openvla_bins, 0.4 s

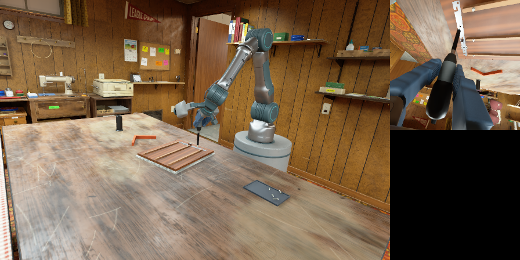R 8 -32 1162, -36 49 80, -89 8 -45, 30. Base. Camera 1213, 7 -96 -28

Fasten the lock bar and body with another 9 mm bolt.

129 131 128 128 128 128 61 128 128 128
